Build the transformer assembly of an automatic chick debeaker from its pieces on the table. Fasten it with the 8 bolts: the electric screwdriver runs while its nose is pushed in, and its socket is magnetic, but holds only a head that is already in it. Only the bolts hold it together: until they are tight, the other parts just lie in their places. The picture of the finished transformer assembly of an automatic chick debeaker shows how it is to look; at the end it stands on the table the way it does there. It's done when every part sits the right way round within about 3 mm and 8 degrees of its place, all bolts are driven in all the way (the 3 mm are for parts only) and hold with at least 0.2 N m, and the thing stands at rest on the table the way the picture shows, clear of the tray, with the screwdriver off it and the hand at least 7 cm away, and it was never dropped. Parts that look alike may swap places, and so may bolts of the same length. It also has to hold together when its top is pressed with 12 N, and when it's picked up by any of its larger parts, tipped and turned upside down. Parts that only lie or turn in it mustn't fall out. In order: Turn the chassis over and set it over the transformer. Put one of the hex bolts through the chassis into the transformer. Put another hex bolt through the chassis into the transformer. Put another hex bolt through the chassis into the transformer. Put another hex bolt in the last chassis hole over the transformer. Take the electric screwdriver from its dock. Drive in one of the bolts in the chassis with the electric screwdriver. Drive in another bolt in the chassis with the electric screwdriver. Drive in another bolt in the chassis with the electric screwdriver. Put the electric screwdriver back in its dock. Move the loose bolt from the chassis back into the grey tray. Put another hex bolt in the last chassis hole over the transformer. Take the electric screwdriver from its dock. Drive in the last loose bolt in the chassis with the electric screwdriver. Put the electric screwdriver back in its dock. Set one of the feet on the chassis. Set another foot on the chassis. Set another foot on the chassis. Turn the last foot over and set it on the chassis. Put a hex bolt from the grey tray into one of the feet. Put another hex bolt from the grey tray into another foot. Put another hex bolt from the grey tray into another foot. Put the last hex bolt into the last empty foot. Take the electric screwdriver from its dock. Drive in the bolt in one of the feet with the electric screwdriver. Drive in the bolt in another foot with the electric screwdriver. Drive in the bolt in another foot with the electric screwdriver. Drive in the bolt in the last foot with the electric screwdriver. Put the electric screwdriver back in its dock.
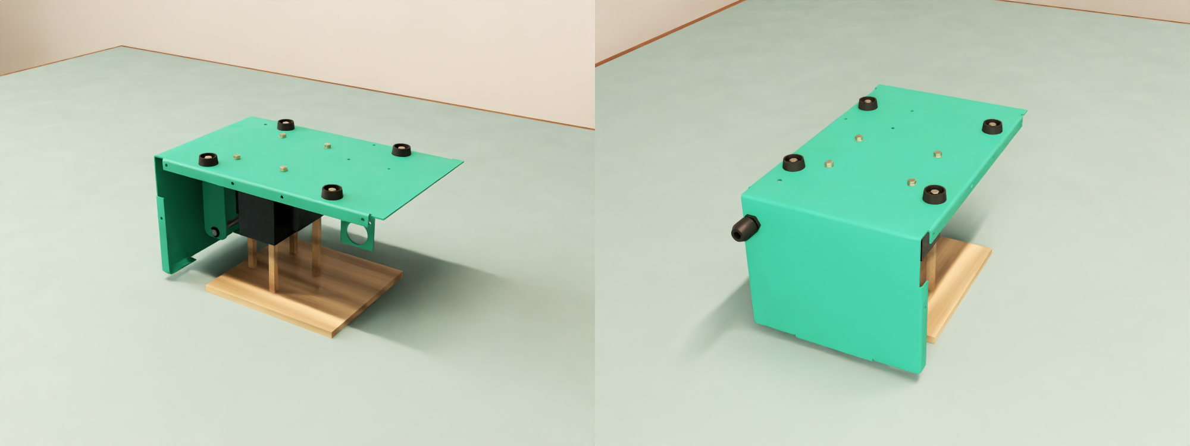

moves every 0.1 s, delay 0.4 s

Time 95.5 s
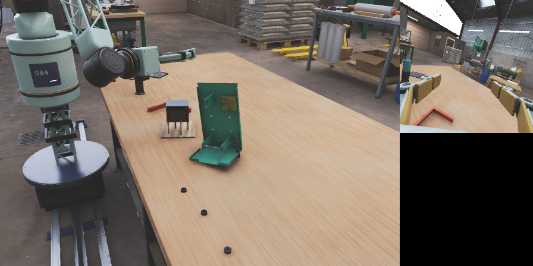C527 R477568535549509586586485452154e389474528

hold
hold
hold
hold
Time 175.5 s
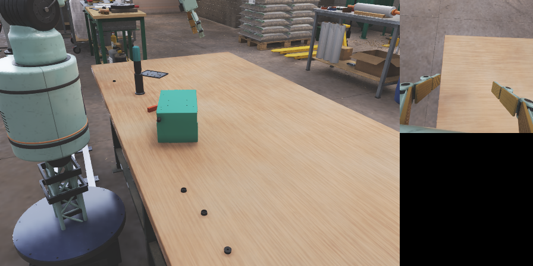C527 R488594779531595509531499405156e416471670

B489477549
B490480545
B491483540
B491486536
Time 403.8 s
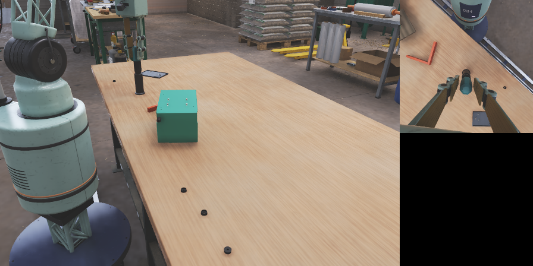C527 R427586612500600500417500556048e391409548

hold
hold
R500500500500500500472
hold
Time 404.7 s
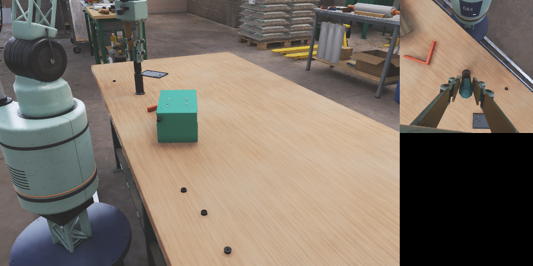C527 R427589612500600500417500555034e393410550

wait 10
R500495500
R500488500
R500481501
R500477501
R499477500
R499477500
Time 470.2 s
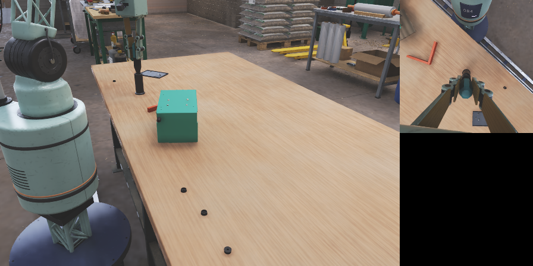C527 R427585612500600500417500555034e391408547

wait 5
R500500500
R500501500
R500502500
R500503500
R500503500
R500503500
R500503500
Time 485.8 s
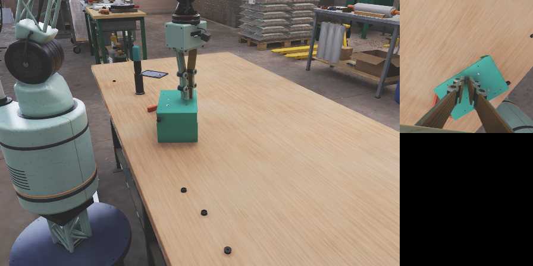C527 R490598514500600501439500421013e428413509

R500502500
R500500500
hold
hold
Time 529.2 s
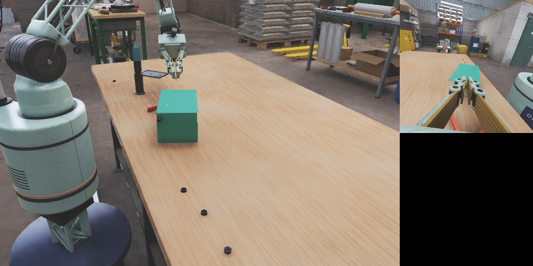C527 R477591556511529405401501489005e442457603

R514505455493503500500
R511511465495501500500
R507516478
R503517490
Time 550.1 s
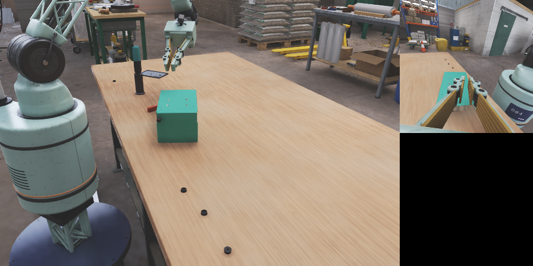C527 R473578543485541410402501517014e446443580

R477488534518508496506
R477488534518508495500
R478487534518508495506
R477487535518508495500
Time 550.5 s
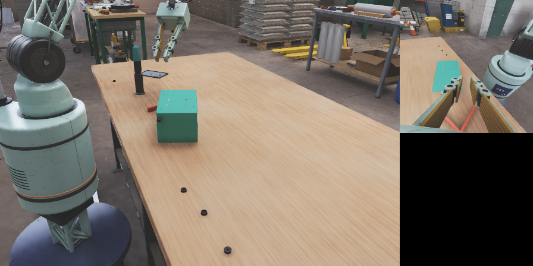C527 R463573557481562424403501526026e431429570

R478487535518508495505
R477488535518508494500
R478488534519508494507
R478487534519507494500
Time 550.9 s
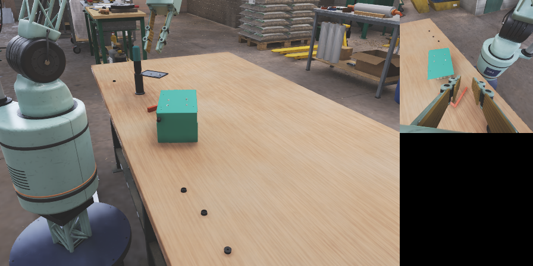C527 R452567573481582445407502536038e412416556

R478487534518507494505
R477489535518507493500
R477491536518507492504
R476493537516507493500
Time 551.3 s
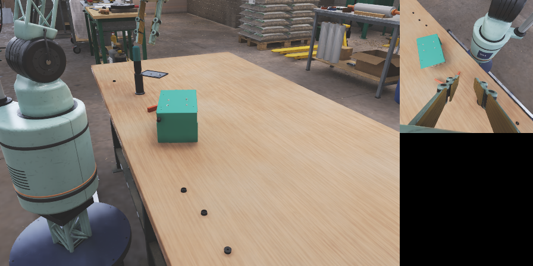C527 R444563585485592465410502543049e401410546

R477496537514506494500
R480505531511504496500
R485511522
R493515513504501501500
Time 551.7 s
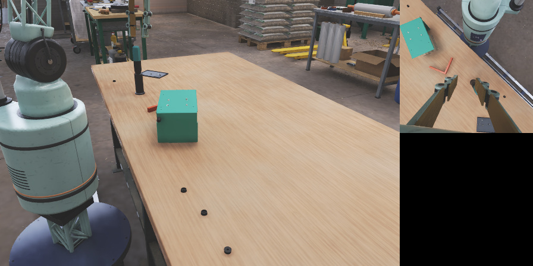C527 R433558601496599489415502552058e384404531

R497514506
R499509501
hold
hold
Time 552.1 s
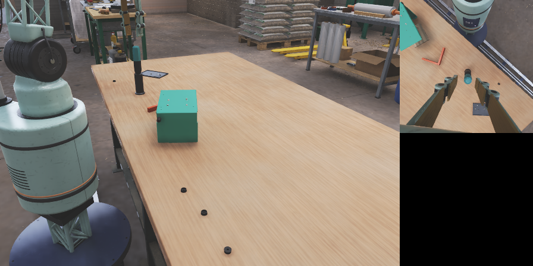C527 R427561611501600498417502555058e381404530

R500499500501500500500
R500500500
hold
hold
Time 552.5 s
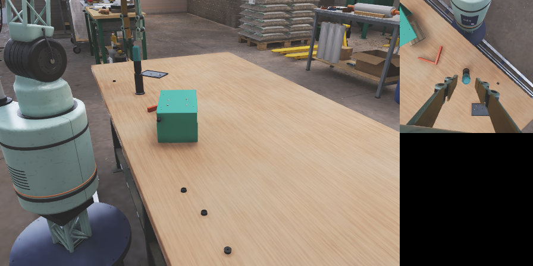C527 R427564611500600499417500556058e383404532

hold
hold
hold
hold
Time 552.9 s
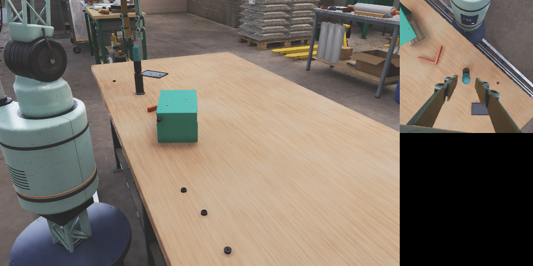C527 R427564611500600500417500556058e382404532

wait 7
R500501500500500500496
R501506501500499500500
R501513501500499500490
R501523502500498500500
R501531502500497499500
R501535502
R500533500500499500500
R500528499
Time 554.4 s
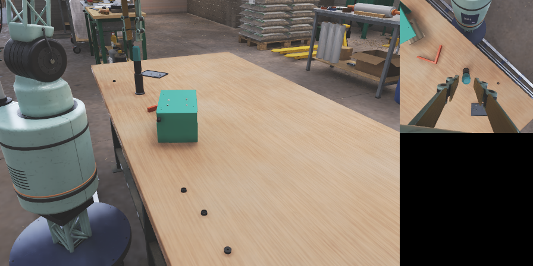C527 R427567612499600500416500555048e385405536

R500523499
R500517500
R500513500
R500508500
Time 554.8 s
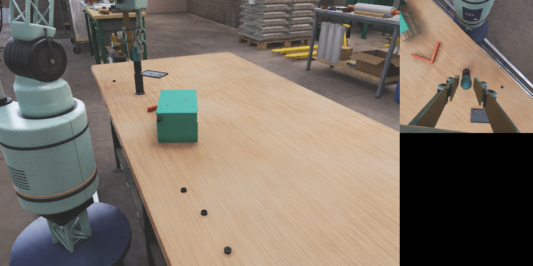C527 R427580612500600499415500553048e389407544

hold
hold
hold
R500500500500500500472
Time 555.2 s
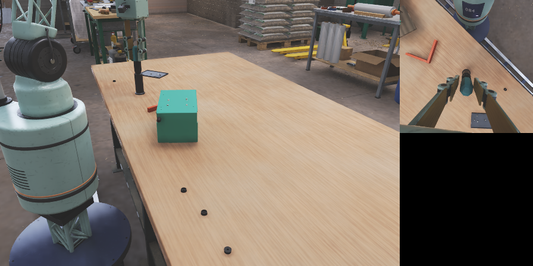C527 R428588612499600499415500553048e393410550

hold
hold
hold
hold
hold
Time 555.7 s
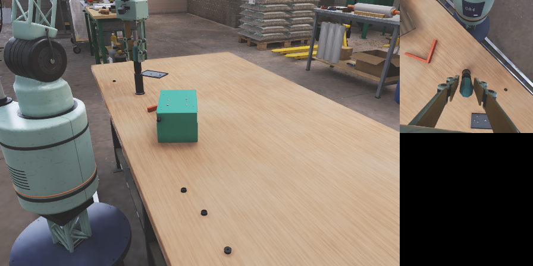C527 R428589612500600499415500553045e393410551

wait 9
R500496500
R500490500
R500483500
R501478500
R501477500
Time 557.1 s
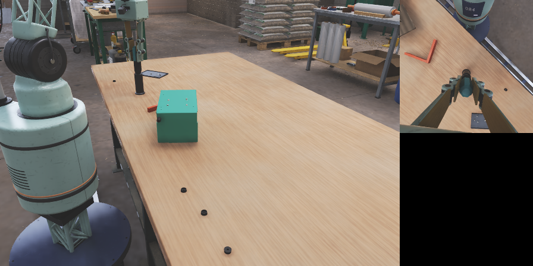C527 R428588612500600499415500553033e393410551

R500477501
R499478501
R500477500
R501476500
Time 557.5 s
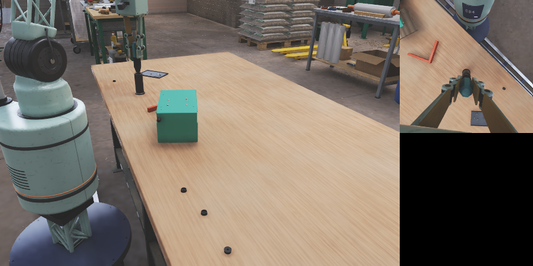C527 R428582612500600499415500553033e389407544

R500476500
R500477500
R500476500
R501477499
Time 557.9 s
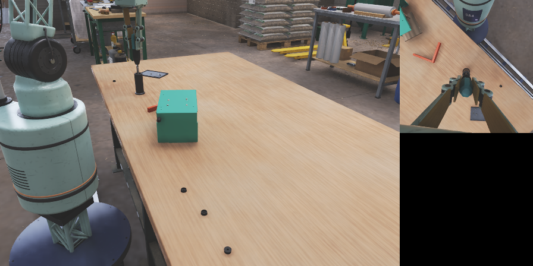C527 R427574612500600499415500553033e387406540

R502477497
R504477494
R506479490
R509480486
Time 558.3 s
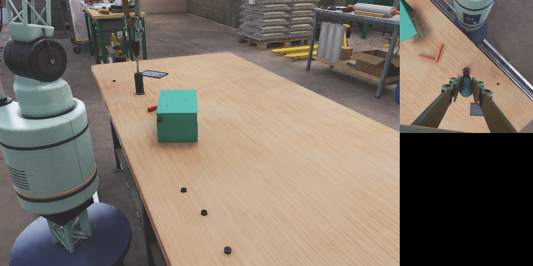C527 R428564612500600499415500553033e383404533

R512481481
R517482474
R522482466499500499500
R526485461
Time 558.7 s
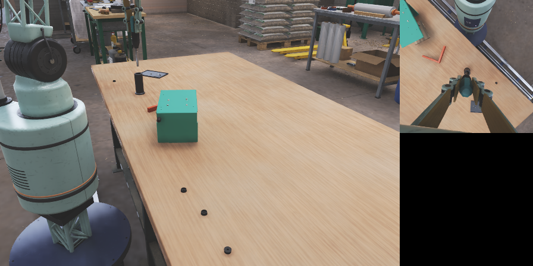C527 R429555610499600500415500552033e380403526

R528488457
R529492455
R529494454
R530496454
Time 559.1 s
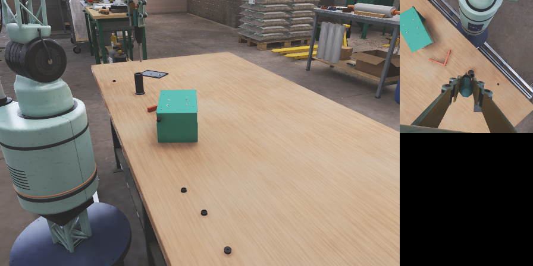C527 R436547600499600501415498552033e377402518

R530498454
R530499455
R530500456
R531500455
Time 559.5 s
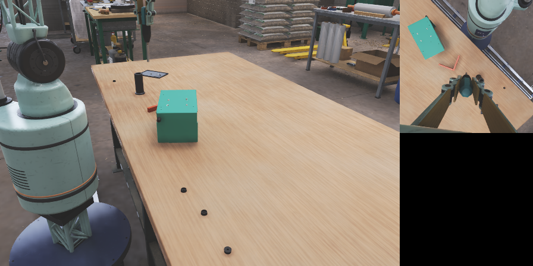C527 R447544581498600502415497552033e373401510

R531501453
R531502453
R531503453
R530504454
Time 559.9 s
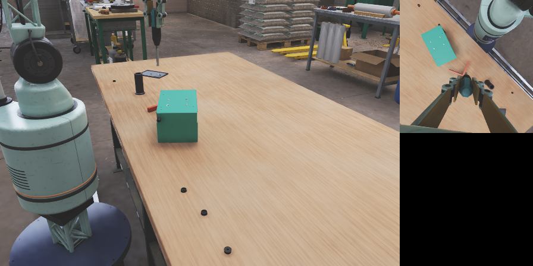C527 R460543563498600502415497552033e373401509

R529506453
R529508454
R529511456
R526514463
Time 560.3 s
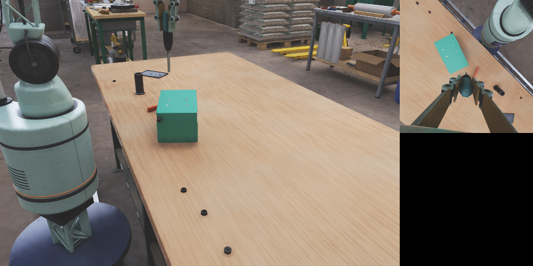C527 R474544542499600502415498552033e379402509

R520518472
R512519482
R505517491
R501511498
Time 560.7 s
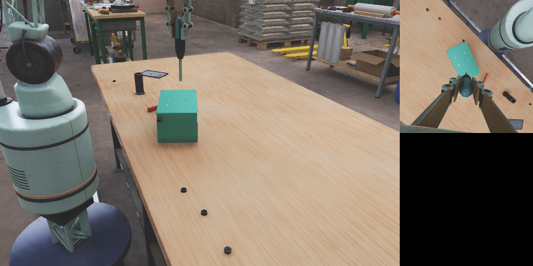C527 R485547525499600502415498552033e386402508

hold
hold
hold
hold
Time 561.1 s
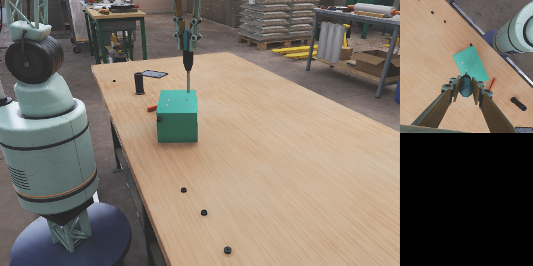C527 R491555517499600500415499553033e394403508

hold
hold
hold
hold
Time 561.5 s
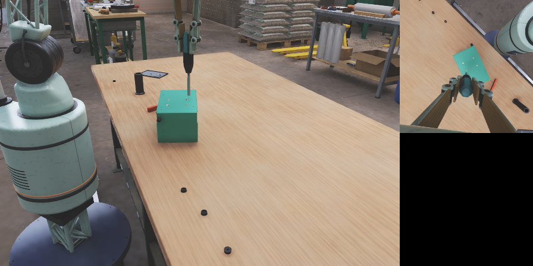C527 R491556517500600499415501552033e395403508

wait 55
R499499499
R498499497
R497500496
R497500495
R497501495
R496501495
R497501496
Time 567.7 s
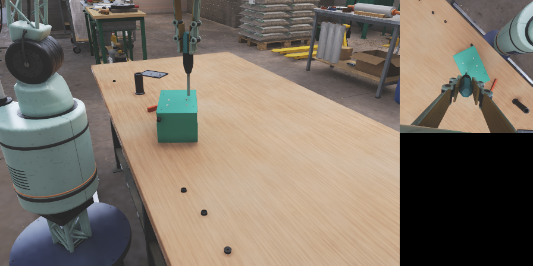C527 R490556516500600499415500552033e394403508

hold
hold
hold
hold
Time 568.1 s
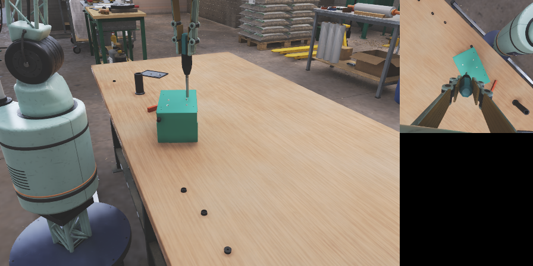C527 R489557514500600500415500552033e394403507

hold
hold
hold
hold
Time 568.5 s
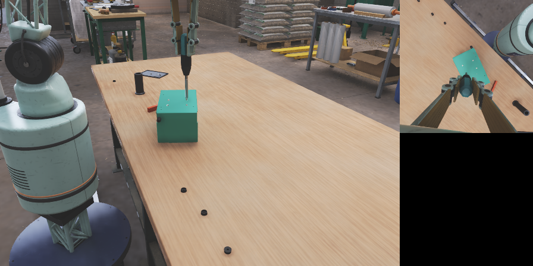C527 R489558514500600499415500552033e393403507

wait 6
R499499500500504500500
R499499501500509500500
hold
R500498501500503500500
hold
hold
hold
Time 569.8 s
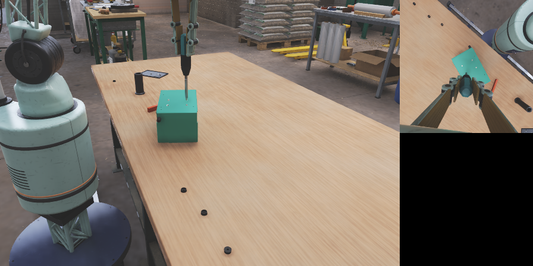C527 R489558514500600499419500559033e393403507

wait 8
R500499499
hold
R500499499
hold
hold
hold
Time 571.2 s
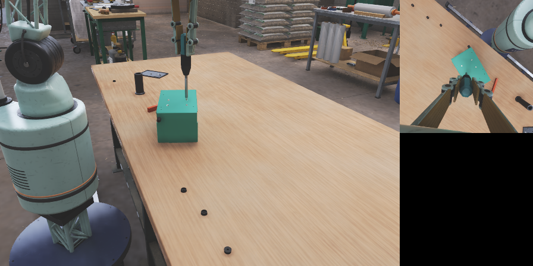C527 R489557514500600499420500560033e393403507

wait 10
R500499501
hold
hold
hold
hold
